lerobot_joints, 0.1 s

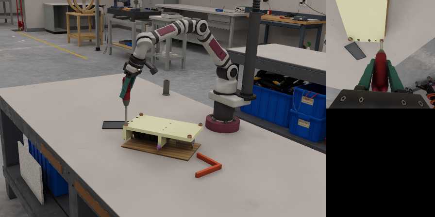R joints -2 38 67 -41 77 47, 531 -59 236, 18 -30 -94, 87 50 1, 33. Camera 1306 1280 699, -56 -77 -32, -81 58 4
{"j1.pos": -1.7, "j2.pos": 38.0, "j3.pos": 67.2, "j4.pos": -41.3, "j5.pos": 77.3, "j6.pos": 46.7, "grip.pos": 42}

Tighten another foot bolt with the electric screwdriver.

{"j1.pos": -1.6, "j2.pos": 38.2, "j3.pos": 66.9, "j4.pos": -41.1, "j5.pos": 77.9, "j6.pos": 46.0, "grip.pos": 0}
